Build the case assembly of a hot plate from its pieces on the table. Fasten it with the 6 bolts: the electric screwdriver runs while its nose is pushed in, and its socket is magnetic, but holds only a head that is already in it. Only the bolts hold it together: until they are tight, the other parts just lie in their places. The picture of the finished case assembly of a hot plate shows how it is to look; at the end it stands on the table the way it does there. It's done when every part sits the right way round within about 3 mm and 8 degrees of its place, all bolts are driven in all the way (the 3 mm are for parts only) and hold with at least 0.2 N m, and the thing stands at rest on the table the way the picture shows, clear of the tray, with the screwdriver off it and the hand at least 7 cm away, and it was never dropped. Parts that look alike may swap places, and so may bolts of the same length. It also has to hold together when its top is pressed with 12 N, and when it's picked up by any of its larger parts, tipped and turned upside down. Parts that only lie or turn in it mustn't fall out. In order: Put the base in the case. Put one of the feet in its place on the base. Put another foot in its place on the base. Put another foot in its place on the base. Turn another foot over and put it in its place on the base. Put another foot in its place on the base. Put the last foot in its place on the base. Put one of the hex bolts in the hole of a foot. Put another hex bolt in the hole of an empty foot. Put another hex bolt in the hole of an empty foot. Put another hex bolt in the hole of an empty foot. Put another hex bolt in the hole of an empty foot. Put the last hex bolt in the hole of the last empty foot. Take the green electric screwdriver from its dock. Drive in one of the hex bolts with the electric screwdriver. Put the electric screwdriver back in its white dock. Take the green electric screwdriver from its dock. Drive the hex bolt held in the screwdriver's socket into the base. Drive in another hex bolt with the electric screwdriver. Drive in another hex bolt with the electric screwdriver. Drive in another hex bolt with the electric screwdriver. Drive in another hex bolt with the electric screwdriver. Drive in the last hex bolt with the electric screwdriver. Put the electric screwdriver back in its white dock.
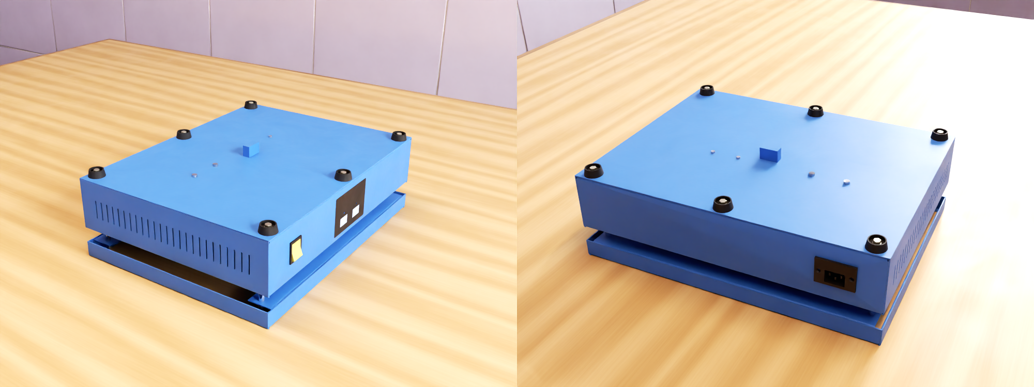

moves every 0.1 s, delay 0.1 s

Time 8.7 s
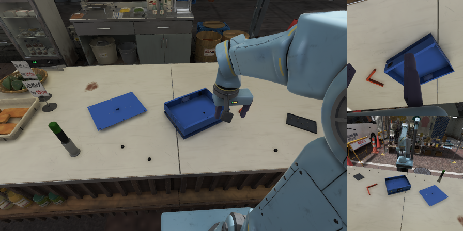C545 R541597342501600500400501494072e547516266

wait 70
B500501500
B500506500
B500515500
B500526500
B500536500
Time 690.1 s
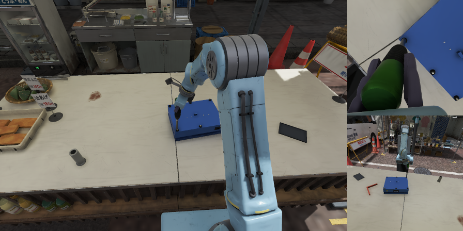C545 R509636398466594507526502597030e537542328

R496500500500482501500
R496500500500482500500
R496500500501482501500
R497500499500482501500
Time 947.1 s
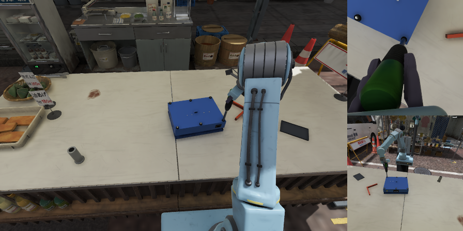C545 R576634410475594522566500575030e556547335

R499505501
hold
R499506501
hold
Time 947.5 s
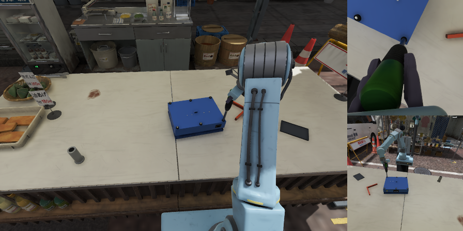C545 R576634410475594522566500575030e556547335

hold
hold
R499506500
hold
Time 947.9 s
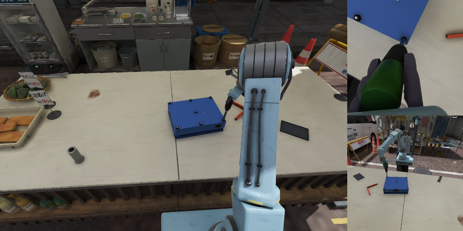C545 R576634410475594522566500575030e556547335

hold
hold
hold
hold
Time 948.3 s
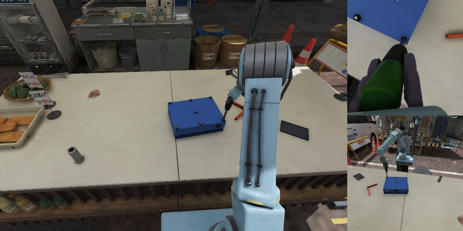C545 R576634410475594522566500575030e556547335

R499506501
hold
hold
hold
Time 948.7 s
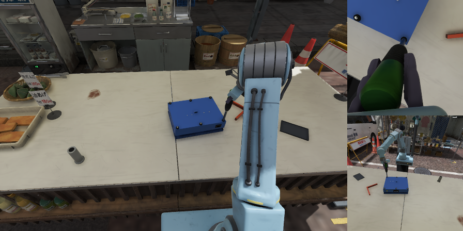C545 R576634410475594522566500575030e556547335

R499506500
hold
hold
R499506501
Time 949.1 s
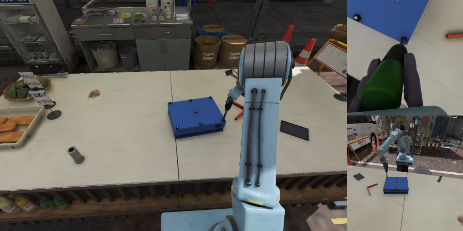C545 R576634410475594522566500575030e556547335

hold
hold
hold
hold
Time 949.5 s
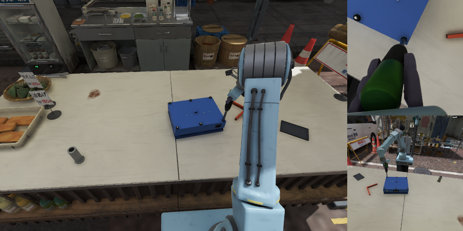C545 R576634410475594522566500575030e556548335

hold
hold
hold
hold
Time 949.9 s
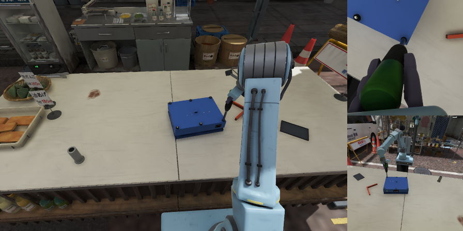C545 R576634410475594522566500575030e556548335

hold
R499506500
hold
hold
hold
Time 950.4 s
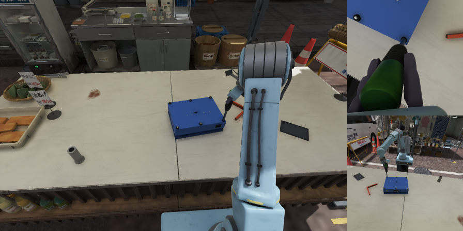C545 R576634410475594522566500575030e556547335

hold
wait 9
R500505501
R500502500
R500500500
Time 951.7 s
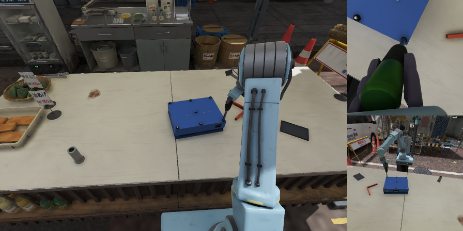C545 R576634410474594522566500575030e556547335

R500498499
R500498500
R500497500
R500495500
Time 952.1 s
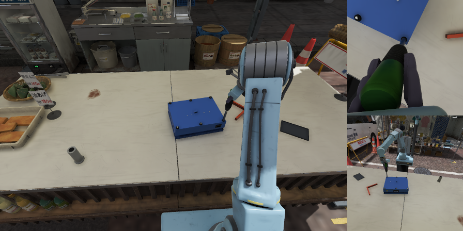C545 R576633409475594522566500575030e555547334

R500493500
R500494500
R500495500
R500495499
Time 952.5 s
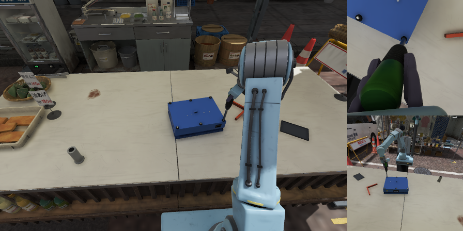C545 R576631409475594522566500575030e555546334

R500495499
R500496500
R500498500
hold
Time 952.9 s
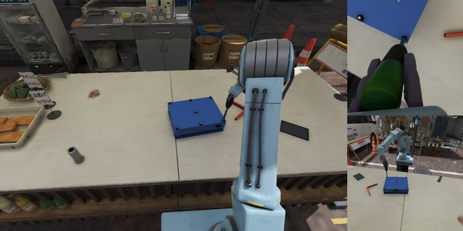C545 R576630409475594522566500575030e555546333

hold
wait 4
R496498499500499500500
R490496497500498500500
R478495493500495500500
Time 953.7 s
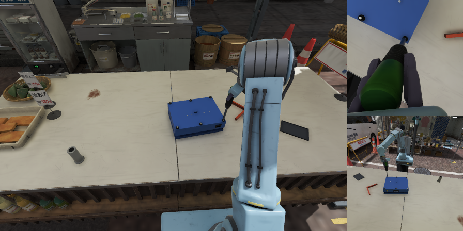C545 R574629409475594522565500576030e554545332

R466494489500491500500
R456493485499489500500
R451492484499489501500
R456495486500490500500
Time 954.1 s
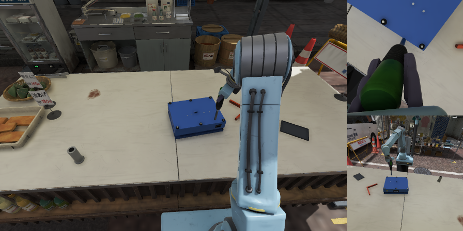C545 R556627403471594518553500585030e547539327

R463500488500491500500
R475503492500494500500
R488505496500497500500
R497503499
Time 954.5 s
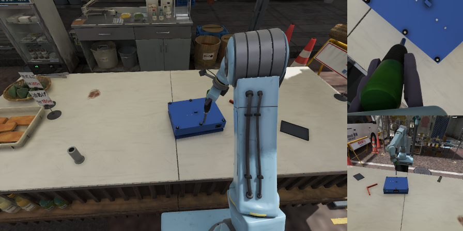C545 R545628400470594515545500589030e543538324

hold
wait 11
R500500500
R499500501
R498501503
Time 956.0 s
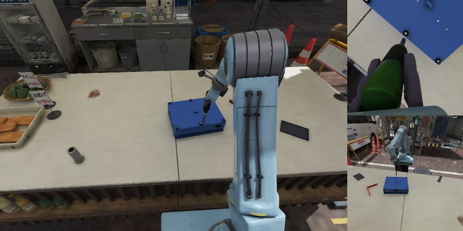C545 R545628400470594515545500589030e543538324

R496502506
R495503507
R495504506
R497504504
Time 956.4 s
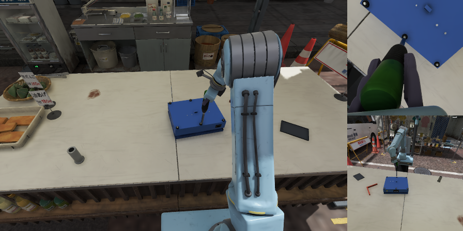C545 R543630402470594515545500589030e542540327

R498502502
R499501501
R500500500
hold
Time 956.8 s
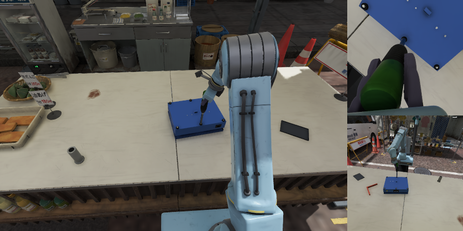C545 R542631403470594515545500589030e542540327

hold
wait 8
R500501500
R500504500
R500505500
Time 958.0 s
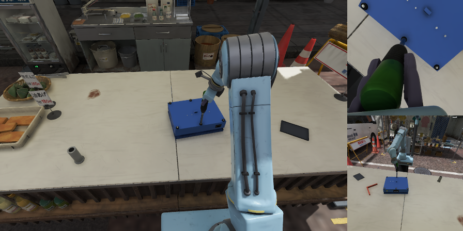C545 R542632403470594515545500589030e542541328

R500503499e498505500
R500499500e500500500
hold
hold
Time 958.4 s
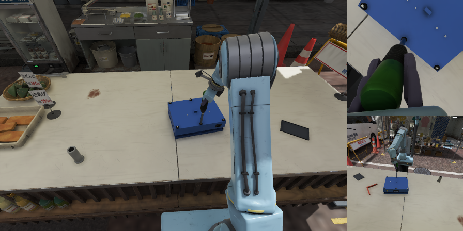C545 R543632403470594515545500589030e542541328

hold
hold
hold
hold
hold
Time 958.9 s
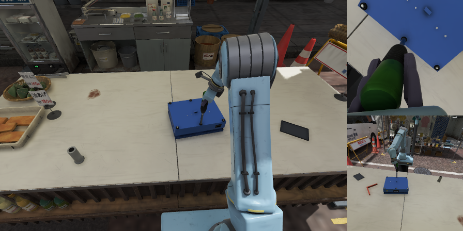C545 R543632403470594515545500589030e542541328

hold
hold
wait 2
R499500500500496500500
R498500500500489500500
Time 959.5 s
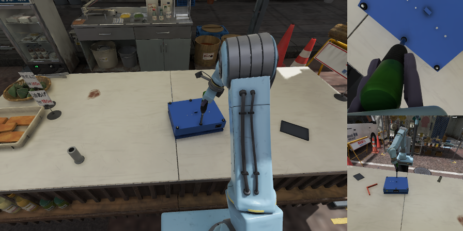C545 R542632403470594514543500590030e542541328

R498501500500483500500
R498501500500481500500
R498501501500481500500
R497500501500482500500
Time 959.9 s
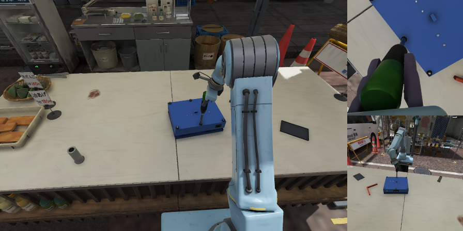C545 R541632403467594506517500599030e545543331

R498500500500482500500
R497500499501482500500
R497500499500482500500
R498500500500481500500
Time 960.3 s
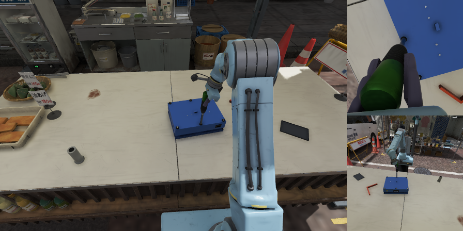C545 R540632403467594496490500599030e547546334

R498500500500481500500
R498500499500482500500
R497500499500482500500
R498500499500482500500
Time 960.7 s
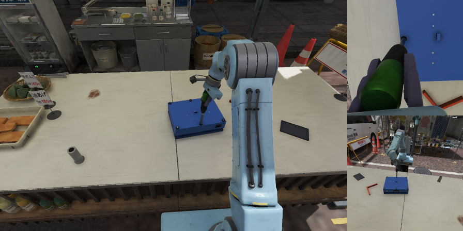C545 R540632403469594487462501593030e548548336

R498500498500482500500
R498500498500482500500
R498500498500486500500
hold
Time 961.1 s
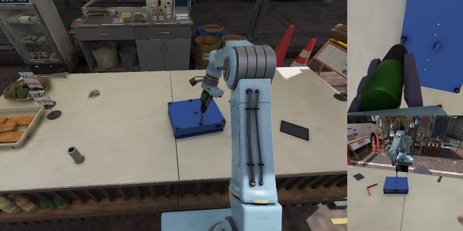C545 R539632402473594479440501580030e549551338

R500499500
hold
hold
hold
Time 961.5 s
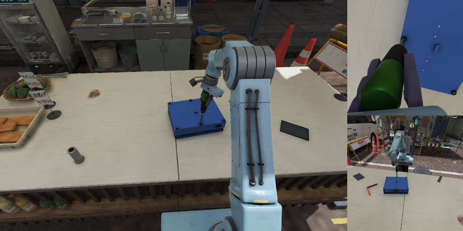C545 R539632402474594479440501580030e549551338

hold
hold
R500499500501499500500
hold
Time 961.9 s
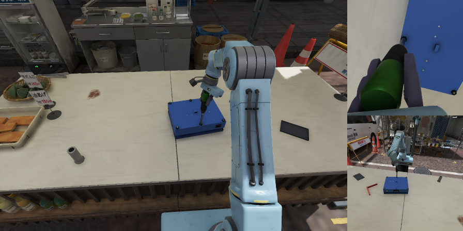C545 R539632402474594479439501580030e549551338

hold
hold
hold
R501498500500501500500
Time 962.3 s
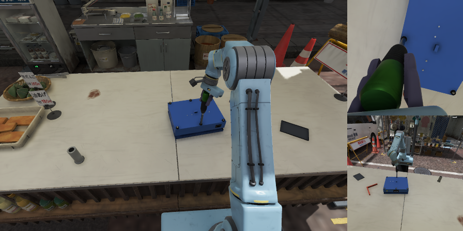C545 R539632402474594479439501579030e549551338

R501497500
hold
R500500500
R500503500
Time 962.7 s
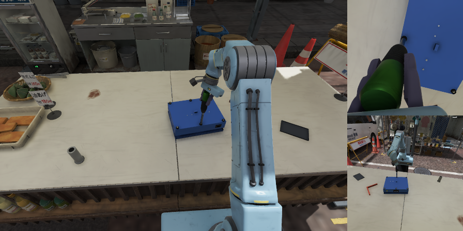C545 R539632402474594480440501580030e549550338

R500504500
R500504500
R500505501
hold
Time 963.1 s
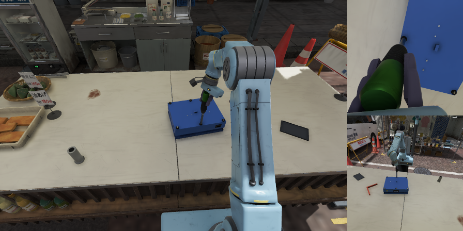C545 R539633402474594479440501580030e549551339

hold
hold
hold
hold
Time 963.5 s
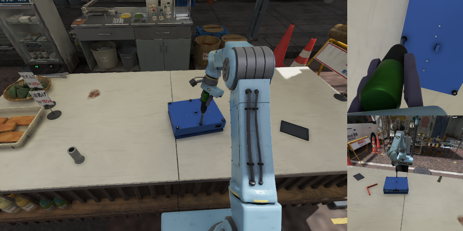C545 R539633402473594479440501580030e549551339

hold
R500503500
hold
R500504500
hold
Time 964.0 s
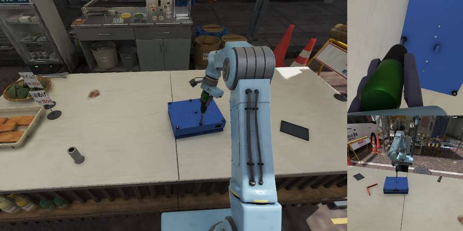C545 R539633402474594479440501580030e549551339

R500504501
R500504501
R500505500
hold
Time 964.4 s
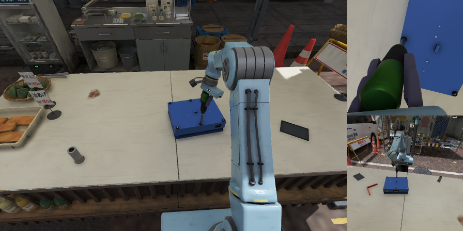C545 R539633402474594479440501580030e549551339

hold
R500505501
hold
hold
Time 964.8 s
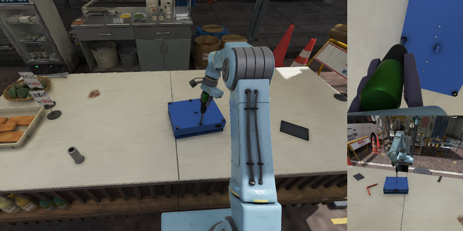C545 R539634402474594479440501580030e549552339

hold
R500505500
hold
R500505500
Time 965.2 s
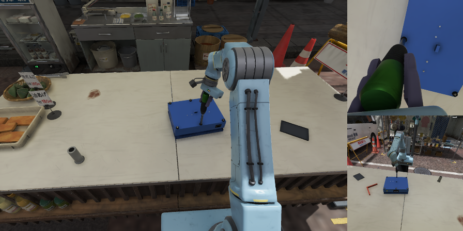C545 R539634402474594479440501580030e549552339

hold
hold
R500505500
hold
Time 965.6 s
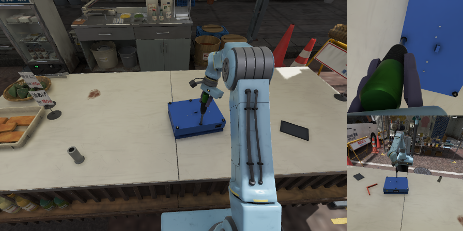C545 R539634402474594479440501580030e549552339

hold
R500505501
hold
hold
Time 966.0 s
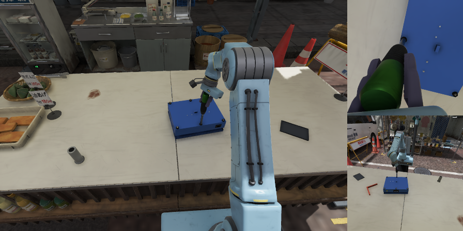C545 R539634402474594479440501580030e549552340

R500506500
hold
R500505500
hold
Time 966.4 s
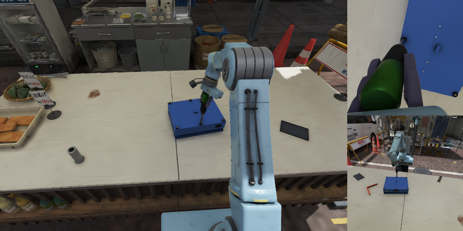C545 R539634402474594479440501580030e549552339

hold
hold
hold
hold
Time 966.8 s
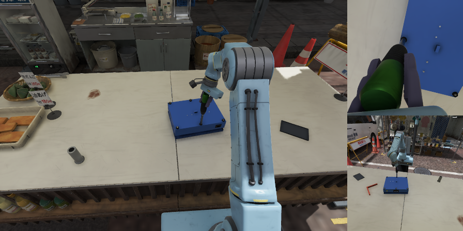C545 R539634402474594479440501580030e549552339

hold
hold
hold
hold
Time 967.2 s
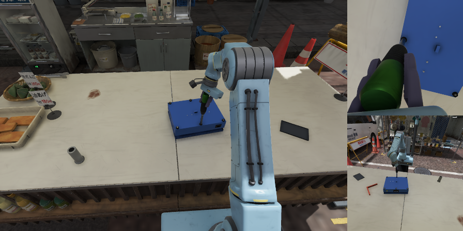C545 R539634402474594479440501580030e549552339

hold
R500505501
hold
hold
